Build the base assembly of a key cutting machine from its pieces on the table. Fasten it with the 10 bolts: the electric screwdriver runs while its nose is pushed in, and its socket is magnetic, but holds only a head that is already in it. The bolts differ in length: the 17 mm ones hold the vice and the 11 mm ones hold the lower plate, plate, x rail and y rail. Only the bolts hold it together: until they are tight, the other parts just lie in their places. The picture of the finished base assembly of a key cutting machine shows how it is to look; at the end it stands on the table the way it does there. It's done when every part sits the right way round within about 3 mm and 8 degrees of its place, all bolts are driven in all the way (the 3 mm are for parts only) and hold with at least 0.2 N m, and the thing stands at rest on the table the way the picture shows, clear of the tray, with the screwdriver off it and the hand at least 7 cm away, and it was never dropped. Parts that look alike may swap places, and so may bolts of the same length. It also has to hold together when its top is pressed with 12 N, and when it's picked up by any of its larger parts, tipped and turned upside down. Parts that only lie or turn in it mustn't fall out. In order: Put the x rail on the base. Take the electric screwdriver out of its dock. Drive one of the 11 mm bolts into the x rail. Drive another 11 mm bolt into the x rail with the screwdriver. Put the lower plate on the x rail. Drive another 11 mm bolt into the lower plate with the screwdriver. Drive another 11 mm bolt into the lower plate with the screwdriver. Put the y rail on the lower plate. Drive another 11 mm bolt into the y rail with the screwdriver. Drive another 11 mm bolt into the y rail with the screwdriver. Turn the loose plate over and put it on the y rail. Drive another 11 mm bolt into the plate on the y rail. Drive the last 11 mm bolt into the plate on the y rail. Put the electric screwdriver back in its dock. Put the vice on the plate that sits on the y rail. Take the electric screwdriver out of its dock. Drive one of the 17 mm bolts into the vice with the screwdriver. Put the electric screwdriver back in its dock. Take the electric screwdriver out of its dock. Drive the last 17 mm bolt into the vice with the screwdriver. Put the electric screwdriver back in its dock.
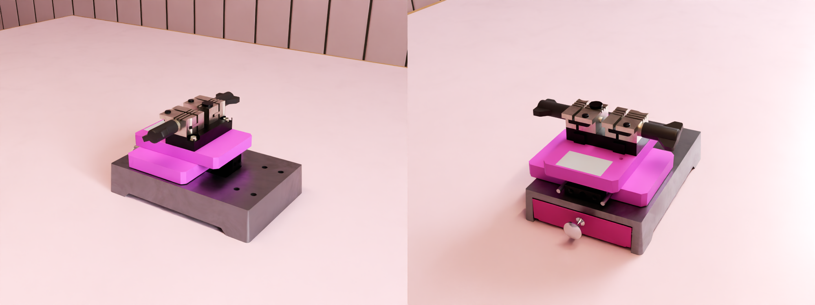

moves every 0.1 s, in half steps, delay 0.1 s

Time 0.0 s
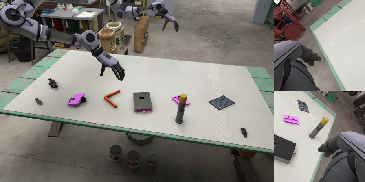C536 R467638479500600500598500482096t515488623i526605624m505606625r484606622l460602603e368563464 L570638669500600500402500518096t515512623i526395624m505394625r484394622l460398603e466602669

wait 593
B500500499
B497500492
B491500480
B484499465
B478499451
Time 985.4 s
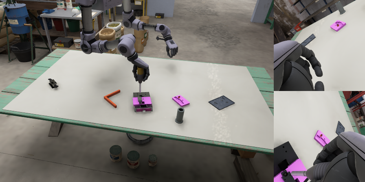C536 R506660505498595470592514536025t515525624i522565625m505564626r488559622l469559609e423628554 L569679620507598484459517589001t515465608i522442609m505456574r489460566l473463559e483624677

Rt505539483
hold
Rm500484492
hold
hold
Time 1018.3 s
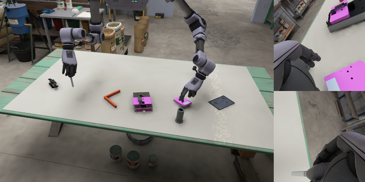C536 R401652505469595500548515414024t515525624i522564625m505564625r488559622l469559609e428628595 L582689500500600500582500557096t515512623i526394624m505396626r489460566l473462560e601602582

hold
Lt500494501i500501500m500501500
L497498505498502499500i500504501m500505500
L494498512495502497500t500495501i500505501
L490496521493504496500t500497501i500503501m500501500
L485494526488506493500t500499500i500502500m500502500
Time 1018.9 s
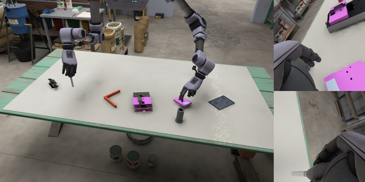C536 R401652505469595500548515414024t515525624i522564625m505564625r488559622l469559609e428628595 L581689501501600498583500556093t515507624i526398625m505398625r489460566l473462560e601601584

L482494531486506491500
L482496531486506491500t500501500i500501500
L485496524490506494500
L489496515493504497500
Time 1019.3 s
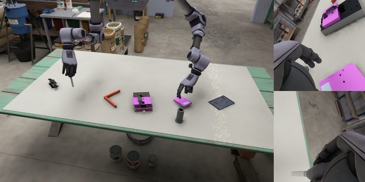C536 R401652505469595500548515414024t515525624i522564625m505564625r488559622l469559609e428628595 L578687507507599489585500553091t515506624i525400625m505400625r489460566l473462560e603598592

hold
L499500502
hold
hold
hold
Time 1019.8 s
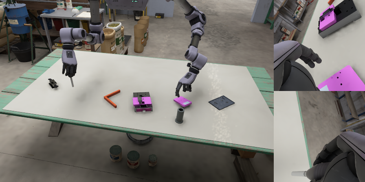C536 R401652505469595500548515414024t515525624i522564625m505564625r488559622l469559609e428628595 L577687509508599486586500551091t515506625i525400626m505400625r489460566l473462560e603597595

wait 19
L500504500
L500510500
L500518500
L500528502500500498500
L499536502
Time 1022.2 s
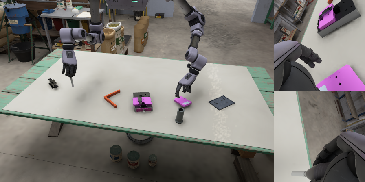C536 R401652505469595500548515414024t515525624i522564625m505564625r488559622l469559609e428628595 L577689509508599486586500551091t515506625i525400626m505400625r489460566l473462560e601599595

L499544502
L500544500
L500538498
L499528496
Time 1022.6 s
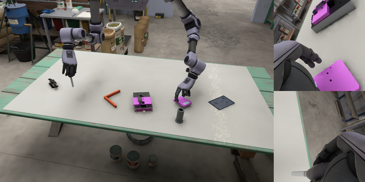C536 R401652505469595500548515414024t515525624i522564625m505564625r488559622l469559609e428628595 L577698509509599486586500551091t515506625i525400626m505400625r489460566l473462560e595606594

L501520498
L501512498
L502508500
L502506500
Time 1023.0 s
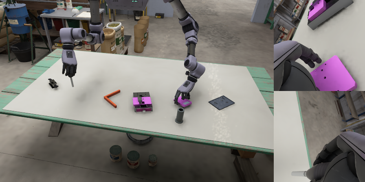C536 R401652505469595500548515414024t515525624i522564625m505564625r488559622l469559609e428628595 L577703509509599486586500551091t515506625i525400626m505400625r489460566l473462560e591609592

hold
L500500498
Lt500499500i500501500m500502500
Lt500496500i500504500m500505500
Lt500496500m500505500
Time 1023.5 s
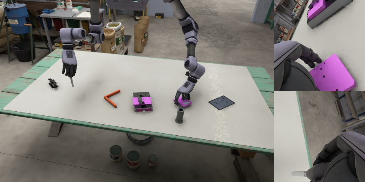C536 R401652505469595500548515414024t515525624i522564625m505564625r488559622l469559609e428628595 L577703508509599486586500551091t515506625i525401626m505400625r489460566l473462560e591609592

Lt500496500i500504500m500505500
Lt500496500i500504500m500505500
Lt500496500i500504500m500505500
Lt500496500i500504500m500505500
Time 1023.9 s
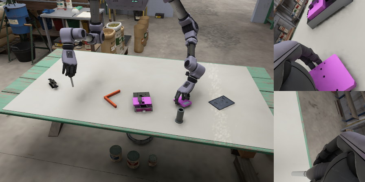C536 R401652505469595500548515414024t515525624i522564625m505564625r488559622l469559609e428628595 L577703508509599486586500551079t515501625i525406626m505407625r489460566l473462560e591609592

Lt500496500i500504500m500505500
Lt500496500i500504500m500505500
Li500504500m500499500
Lt500497500i500499500m500499500
Lt500501500i500499500m500501500
Lt500488500i500507500m500508500r500500499l500500499
Lt501473497i499515499m500515498r500500497l500500497
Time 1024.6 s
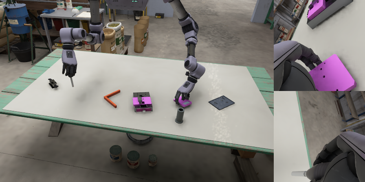C536 R401652505469595500548515414024t515525624i522564625m505564625r488559622l469559609e428628595 L577703508509599486586500551068t515494625i524411626m505411625r489460566l473462559e591609592

Lt502462493i498520498m500520496
Li499518499r500500497
Rt503538484 Lt503462492i498521498m500521496r500500497l500500498
Ll500500498
Lr500500497l500500498
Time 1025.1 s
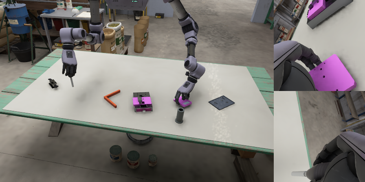C536 R401652505469595500548515414024t514525624i522564625m505564625r488559622l469559609e428628595 L577703508509599486586500551064t515492625i524412625m505412625r489460561l473462556e591609592

Rt504539484 Lr500499497l500500498
Ll500499498
Lr500499497l500499498
Lr500499498l500499498
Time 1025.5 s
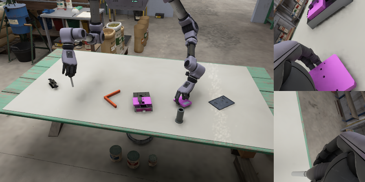C536 R401652505469595500548515414024t514525624i522564625m505564625r488559622l469559609e428628595 L577703508509599486586500551064t515492625i524413625m505412625r488459558l473462553e591609592

hold
Lr500499499l500499499
L500498500r500499499l500499499
Rt505539484 L500494500
L500484498502502500500l500499499
L500466498504502501500
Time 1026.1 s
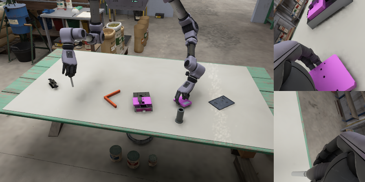C536 R401652505469595500548516414024t514525624i522564625m505564625r488559622l469559609e428628595 L577703509509599486586499551064t515492625i524413625m505412625r488457556l472460551e591609592

L500442498505500503500
L501422498510500506500
L501412498512500509500
L501410496514500509500
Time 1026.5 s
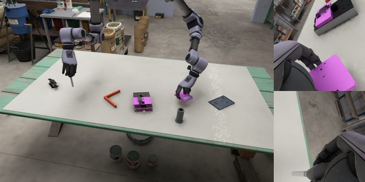C536 R401652505469595500548515414024t514525624i522564625m505564625r488559622l469559609e428628595 L577690509506599491586499551064t515492625i524413625m505413625r488457556l472460551e599602592

L501418496514500509500
L499442496510500508500t504462492
L499466496505500505500
hold
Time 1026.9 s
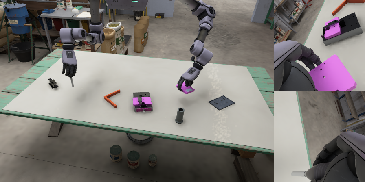C536 R402652505469595500548515414024t514525624i522564625m505564625r488559622l469559609e428628595 L577675508501600500586500551064t515492625i524413625m505413625r488457556l472460551e613585586

L500494498
hold
hold
hold
hold
hold
hold
hold
hold
Lt503462492
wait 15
Rt505539484
hold
hold
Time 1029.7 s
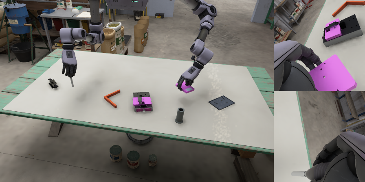C536 R401652505469595500548515414024t514525624i522564625m505564625r488559622l469559609e428628595 L577675508500600500586500551064t515492625i524413625m505413625r488457556l472460551e614583585

hold
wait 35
L493498497
L483498496502502500500
L464500494502508500500
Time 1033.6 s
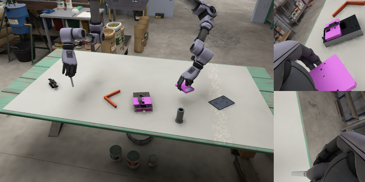C536 R402652505469595500548515414024t514525624i522564625m505564625r488559622l469559609e428628595 L576675508500600500586500550064t515492625i524413625m505413625r488457556l472460551e614584586

L447504494500512500500i499520498
L428504492500514500500
L416504491500516500500
L407504487500516500500
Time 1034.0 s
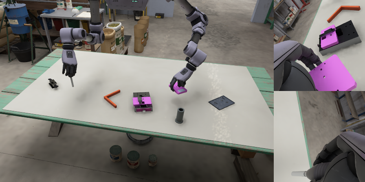C536 R401652505469595500548516414024t514525624i522564625m505564625r488559622l469559609e428628595 L563676507500600501591499542064t515492625i524413625m505413625r488457556l472460551e604597588

L407506487502516500500
L405506487502518500500
L407506487500518500500
L409504486500516500500
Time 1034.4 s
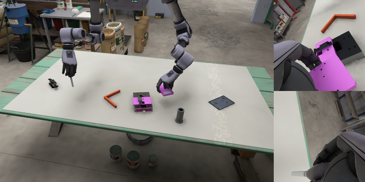C536 R401652505469595500548516414024t514525624i522564625m505564625r488559622l469559609e429628595 L543678504501600502595499530064t515492625i524413625m505413625r488457556l472460551e581616587

L410504486502516500500
L415504487502516500500
L413504487500518500500
L422508491500516500500
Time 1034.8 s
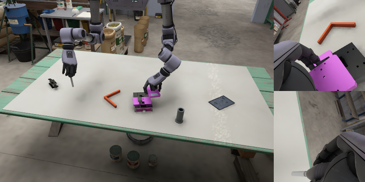C536 R401652505469595500548516414024t514525624i522564625m505564625r488559622l469559609e429628595 L524680502501600502598499518064t515492625i524413625m505413625r488457556l472460551e555626582

L431516493502514500500
L454520494502508500500
L472522496500504500500
L487520499
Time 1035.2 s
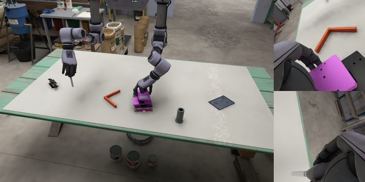C536 R401652505469595500548516414024t514525624i522564625m505564625r488559622l469559609e428628595 L511684501501600503600498509064t515492625i524413625m505413625r488457556l472460551e538628578

L494514499i499520499
L498506499i499520499
Li499520499
Li499520498
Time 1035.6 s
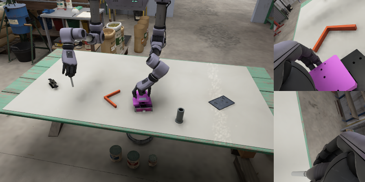C536 R401652505469595500548515414024t514525624i522564625m505564625r488559622l469559609e428628595 L510688501501600503600498509064t515492625i524413626m505413625r488457556l472460551e536628577

Li499520498
Li499520498
Li499520498
Li499520498
Li499520498
Li499520498
Li499520498
Li499520498
Li499520498
Li499520498
Li499520498
Li499520498
Li499520498
Li499520498
Li499520498
Li499520498
Li499520498
Li499520498
Li499520498
Li499520498
Li499520498
Li499520498
Li499520498
Li499520498
Li499520498
Li499520498
Li499520498
Li499520498
Li499520498
Li499520498
Li499520498
Li499520498
Li499520498
Li499520498
Li499520498
Li499520498
Li499520498
Li499520498
Li499520498
Li499520498
Li499520498
Li499520498
Li499520498
Li499520498
Li499520498
Li499520498
Li499520498
Li499520498m499520496
Li499520498m499520496
Li499520498m499520496
Li499520498m499520496
Li499520498m499520496
Li499520498m499520496
Li499520498m499520496
Li499520498m499520496
Li499520498m499520496
Li499520498m499520496
Li499520498m499520496
Li499520498m499520496
Li499520498m499520496
Li499520498m499520496
Li499520498m499520496
Li499520498m499520496
Li499520498m499520496
Li499520498m499520496
Li499520498m499520496
L500498498500502502500i499520498m499520496
L498502499i499520498m499520496
L497506497i499520498m499520496
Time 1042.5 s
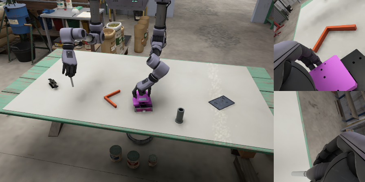C536 R401652505469595500548515414024t514525624i522564625m505564625r488559622l469559609e428628595 L510688501501600503600499508064t515492625i524413626m505413625r488457556l472460551e536628577

L495508497502500500500i499520498m499520496
L497506497i499520498m499520496
L498504499i499520498m499520496
Li499520498m499520496
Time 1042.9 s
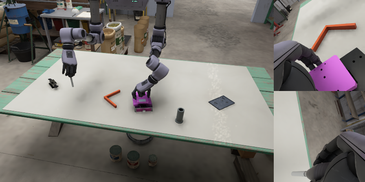C536 R401652505469595500548515414024t514525624i522564625m505564625r488559622l469559609e428628595 L509690500501600504600499508064t515492625i524413626m505413625r488457556l472460551e535628576

L500498500i499520498m499520496
Li499520498m499520496
Li499520498m499520496
Li499520498m499520496
Li499520498m499520496
Li499520498m499520496
L500498498i499520498m499520496
L500500498i499520498m499520496
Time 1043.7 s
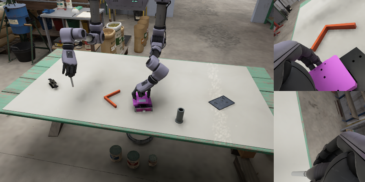C536 R401652505469595500548515414024t514525624i522564625m505564625r488559622l469559609e428628595 L509691500501600504600499508064t515492625i524413626m505413625r488457556l472460551e535628576

L500502498i499520498m499520496
L500504498i499520498m499520496
L500506498i499520498m499520496
L500506500i499520498m499520496
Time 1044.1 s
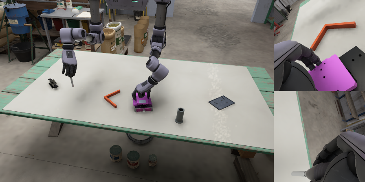C536 R401652505469595500548515414024t514525624i522564625m505564625r488559622l469559609e428628595 L509692500501600504600499508064t515492625i524413626m505413625r488457556l472460551e535628575

L500494500i499519498m499520496
Li499519498m499520496
Li499519498m499520496
Li499519498m499520496
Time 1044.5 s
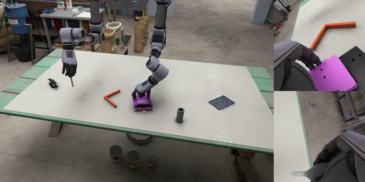C536 R401652505469595500548515414024t514525624i522564625m505564625r488559622l469559609e428628595 L509692500501600504600499508064t515492625i524413625m505413625r488457556l472460551e535628575

Li499519498m499520496
Li499519498m499520496
Li499519498m499520496
Li499519498m499520496
Li499519498m499520496
L500498500500500502500i499519499m499520496
L500500502500498502500i499519499m499520496
L500500502500496500500t503462492i499519498m499520496
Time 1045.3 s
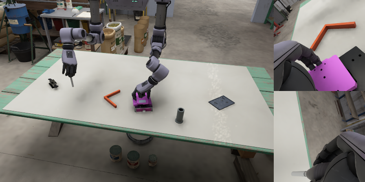C536 R401652505469595500548515414024t514525624i522564625m505564625r488559622l469559609e428628595 L509692500500600504600500508064t515492625i524413625m505413625r488457556l472460551e536628575

L498500500500494500500i499520498m499520496
L498500499500498500500i499520498m499520496
L498500499500504500500i500519498m499520496
L499500496500508500500i500519498m499520496
